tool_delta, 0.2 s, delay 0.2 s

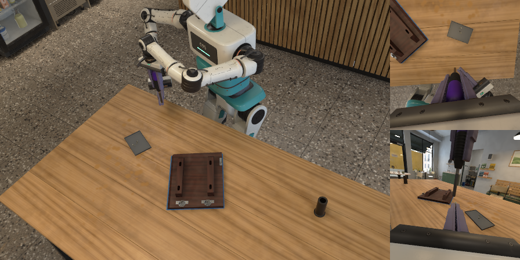R -320 1344 1449, 8 14 -99, -100 0 -8, 2. L -310 1201 1419, 1 100 0, -85 1 52, 31. Base. Camera 1479, -8 74 67, 99 10 0

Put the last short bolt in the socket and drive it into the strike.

R500500500500500500499 L497519503499500500492 B500500500
